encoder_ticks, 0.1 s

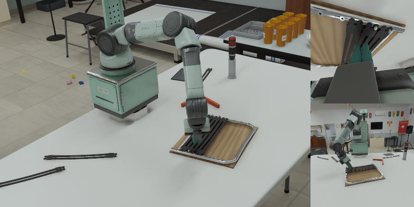R joints -8 68 -32 85 51 68 3, 470 -70 61, -29 34 -90, -76 -65 0, 6. Camera 1361 -1194 1006, -62 63 -47, 74 67 -8
1955,2822,1682,3017,2624,2818,2078,6

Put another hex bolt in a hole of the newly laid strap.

2038,2855,1694,2955,2671,2877,2163,3
